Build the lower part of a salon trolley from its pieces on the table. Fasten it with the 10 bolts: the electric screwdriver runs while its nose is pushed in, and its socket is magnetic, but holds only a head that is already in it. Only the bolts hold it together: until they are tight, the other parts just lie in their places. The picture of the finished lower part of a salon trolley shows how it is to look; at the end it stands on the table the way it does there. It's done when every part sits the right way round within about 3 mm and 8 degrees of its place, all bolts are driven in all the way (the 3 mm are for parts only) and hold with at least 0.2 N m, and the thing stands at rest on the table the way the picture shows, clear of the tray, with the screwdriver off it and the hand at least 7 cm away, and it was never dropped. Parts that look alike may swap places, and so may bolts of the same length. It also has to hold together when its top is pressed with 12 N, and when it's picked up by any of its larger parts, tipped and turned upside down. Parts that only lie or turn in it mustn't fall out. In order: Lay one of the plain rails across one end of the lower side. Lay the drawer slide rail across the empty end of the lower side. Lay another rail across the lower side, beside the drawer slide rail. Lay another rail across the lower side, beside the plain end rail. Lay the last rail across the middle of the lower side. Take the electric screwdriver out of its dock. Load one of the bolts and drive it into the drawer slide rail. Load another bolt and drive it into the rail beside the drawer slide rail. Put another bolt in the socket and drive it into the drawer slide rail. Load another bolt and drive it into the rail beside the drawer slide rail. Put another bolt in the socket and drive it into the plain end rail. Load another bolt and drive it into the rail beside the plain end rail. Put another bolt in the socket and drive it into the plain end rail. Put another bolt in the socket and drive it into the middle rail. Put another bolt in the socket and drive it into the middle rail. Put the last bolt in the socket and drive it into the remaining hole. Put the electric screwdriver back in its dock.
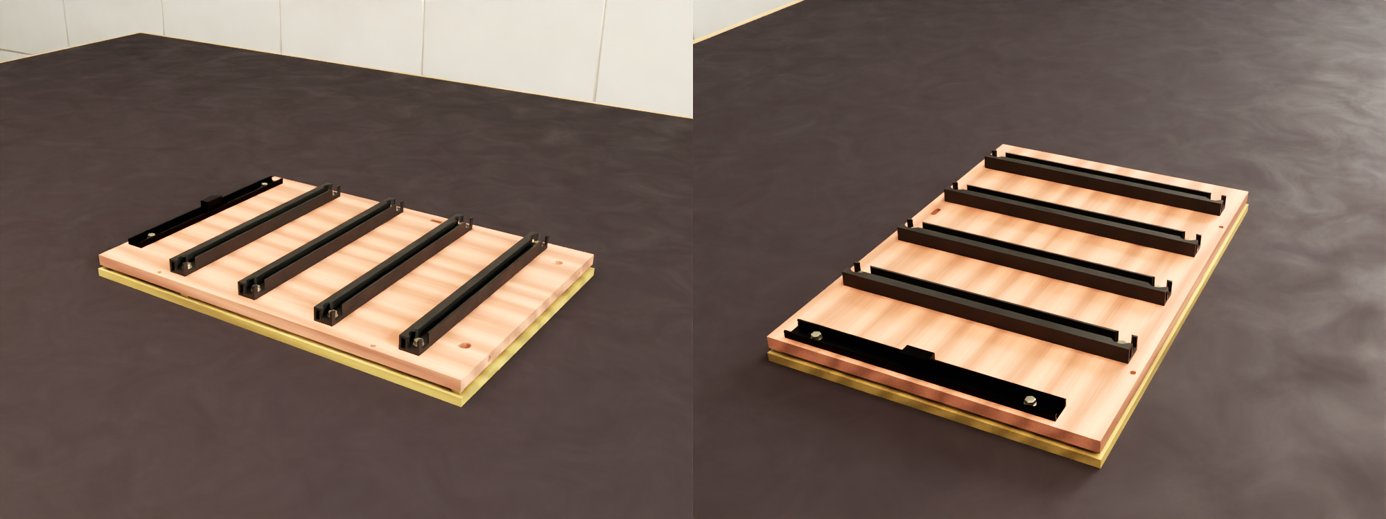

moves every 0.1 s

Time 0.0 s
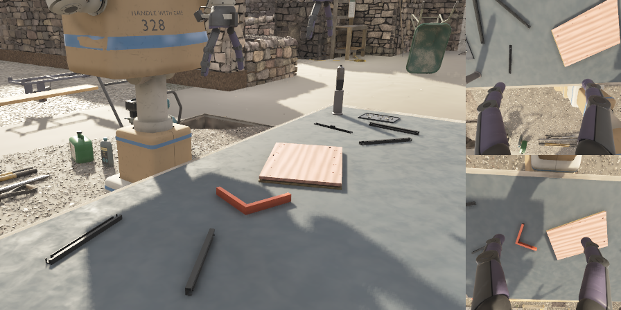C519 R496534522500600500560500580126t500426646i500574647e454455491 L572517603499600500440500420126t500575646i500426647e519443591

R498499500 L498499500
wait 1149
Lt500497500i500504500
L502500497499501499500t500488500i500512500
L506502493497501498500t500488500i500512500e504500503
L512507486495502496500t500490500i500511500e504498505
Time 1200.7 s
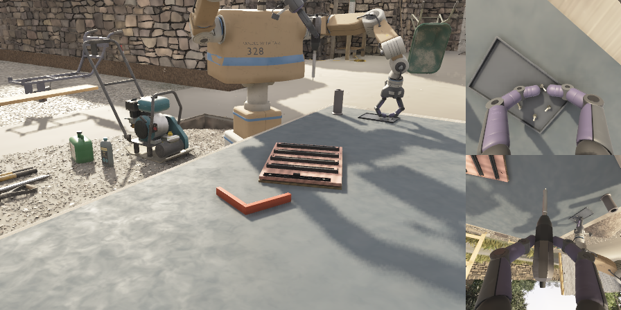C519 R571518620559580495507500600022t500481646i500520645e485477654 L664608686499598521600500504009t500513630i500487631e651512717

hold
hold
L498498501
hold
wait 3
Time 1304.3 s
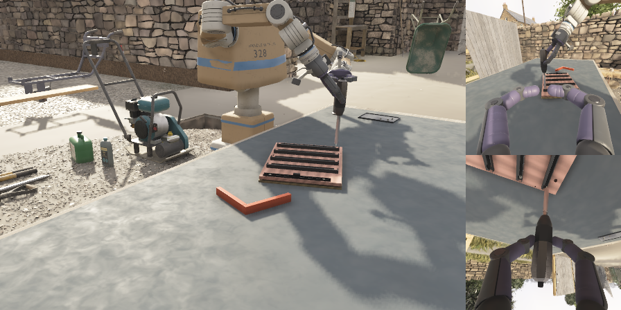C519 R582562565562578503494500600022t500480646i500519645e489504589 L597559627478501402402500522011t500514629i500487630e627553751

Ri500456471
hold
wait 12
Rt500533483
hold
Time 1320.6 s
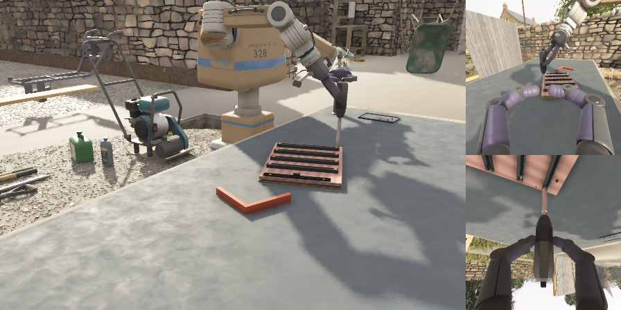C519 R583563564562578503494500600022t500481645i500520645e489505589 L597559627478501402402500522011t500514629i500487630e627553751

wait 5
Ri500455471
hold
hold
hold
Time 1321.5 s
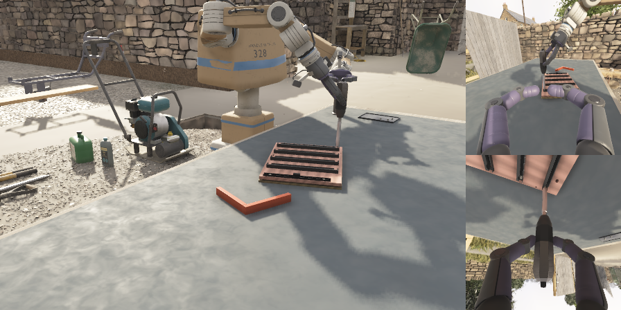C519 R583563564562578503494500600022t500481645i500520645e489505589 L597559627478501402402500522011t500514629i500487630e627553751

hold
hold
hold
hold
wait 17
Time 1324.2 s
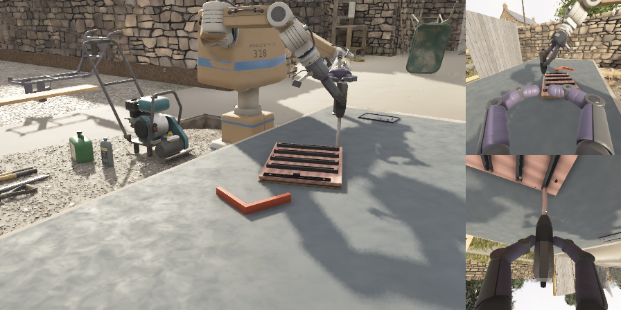C519 R583563565562578503494500600022t500481645i500520645e489505589 L597559627478501402402500522011t500514629i500487630e627553751

hold
hold
hold
hold
hold
hold
hold
hold
hold
hold
Rt500531483
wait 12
Ri500454470
hold
hold
hold
hold
hold
hold
hold
hold
Rt500531484
R500497502
R500497503
R500499503
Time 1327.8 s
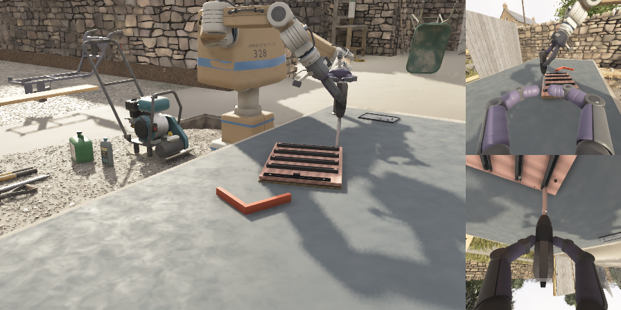C519 R583563565562578503494500600022t500481646i500520645e489505589 L597559627478501402402500522011t500514629i500487630e627553751

R499500502
R499500502
hold
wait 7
R500499502
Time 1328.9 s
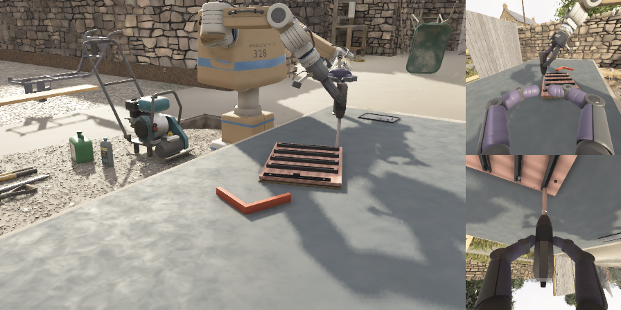C519 R583564565562578503494500600022t500481646i500520645e489505589 L597559627478501402402500522011t500514629i500487630e627553751

R500501502
R499503502
R499504502
R499504502
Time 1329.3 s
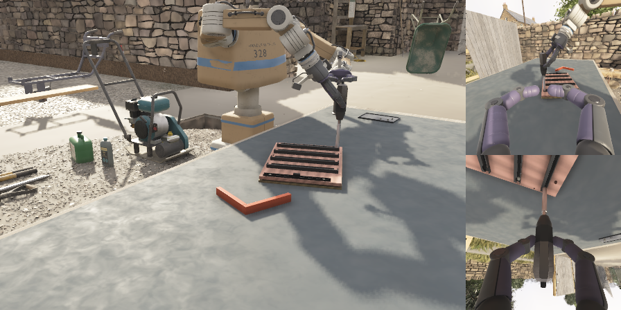C519 R583565565562578503494501600022t500481646i500520645e489506589 L597559627478501402402500522011t500514629i500487630e627553751

R499506501
hold
hold
hold
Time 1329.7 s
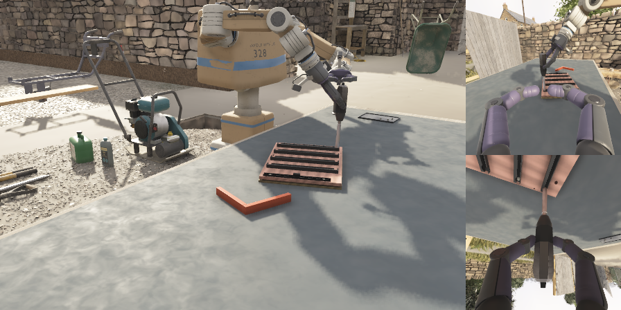C519 R583566565563578503494501600022t500481645i500520645e489507589 L597559627478501402402500522011t500514629i500487630e627553751

hold
R499504502
hold
R498503502
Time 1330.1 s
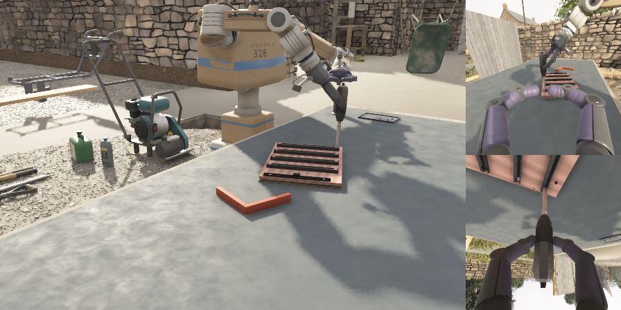C519 R583566565563578503494501600022t500481645i500520645e489507589 L597559627478501402402500522011t500514629i500487630e627553751

R498503502
hold
R499504502
hold
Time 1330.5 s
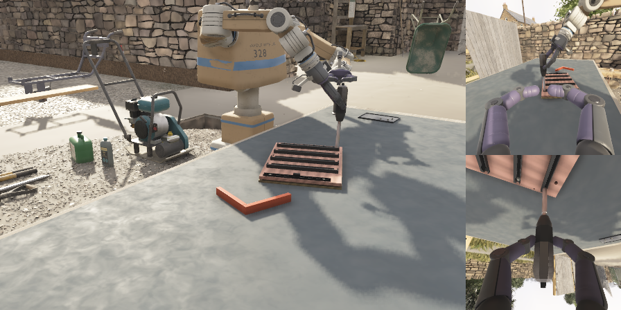C519 R583567565563578503494501600022t500481645i500520645e489507589 L597559627478501402402500522011t500514629i500487630e627553751

hold
hold
hold
R498504502
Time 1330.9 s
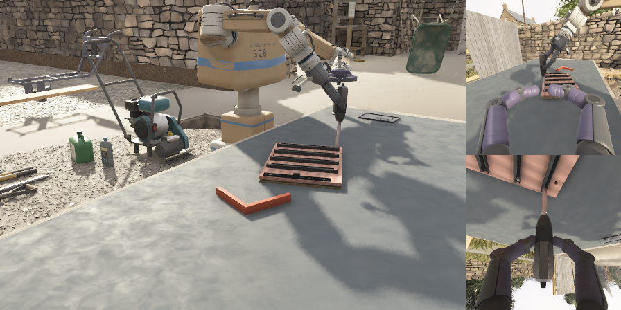C519 R583567565563578503494501600022t500481645i500520645e489507589 L597559627478501402402500522011t500514629i500487630e627553751

hold
hold
hold
hold
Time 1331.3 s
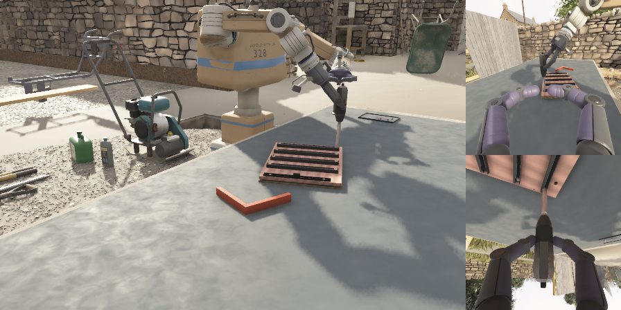C519 R583567565563578503494501600022t500481645i500520645e489507589 L597559627478501402402500522011t500514629i500487630e627553751

R499504501
hold
hold
hold
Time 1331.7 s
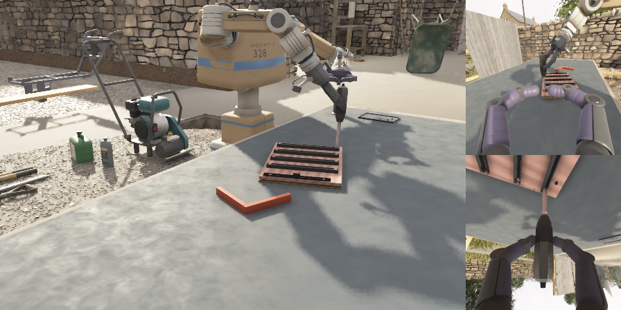C519 R583567565563578503494501600022t500481646i500520645e489507589 L597559627478501402402500522011t500514629i500487630e627553751

hold
R498504502
hold
hold
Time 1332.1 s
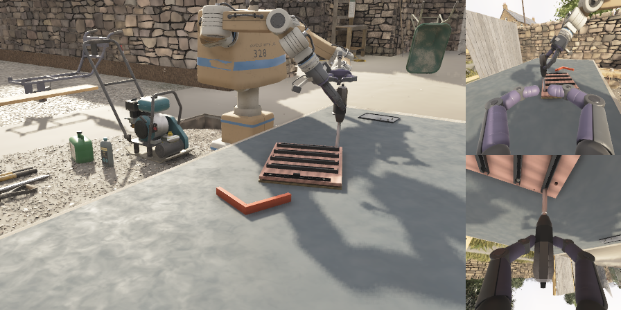C519 R583567565563578503494501600022t500481646i500520645e489507589 L597559627478501402402500522011t500514629i500487630e627553751

R499504502
hold
hold
hold
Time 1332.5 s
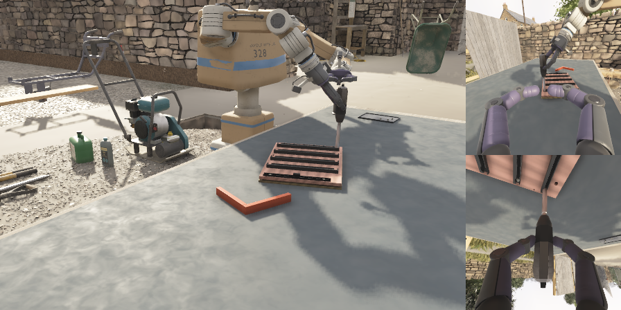C519 R583567565563578503494501600022t500481646i500520645e489507589 L597559627478501402402500522011t500514629i500487630e627553751

hold
R499504502
Ri500457472
Ri500456472
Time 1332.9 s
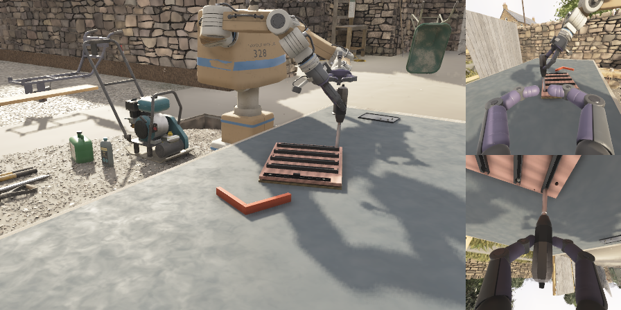C519 R583567565563578503494501600022t500480646i500519644e489507589 L597559627478501402402500522011t500514629i500487630e627553751

R498504502
hold
hold
R499504502501500501500
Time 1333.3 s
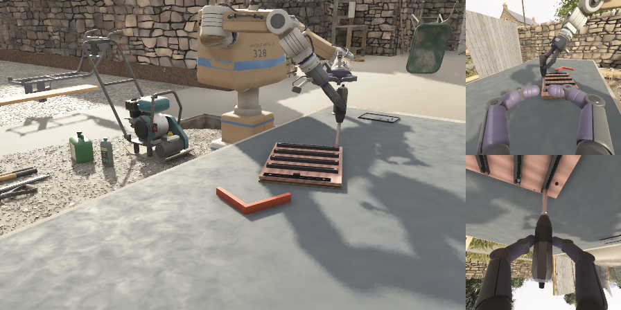C519 R583567565563578503494501600022t500480646i500519644e489507589 L597559627478501402402500522011t500514629i500487630e627553751

hold
hold
Re512541498
Le499499499
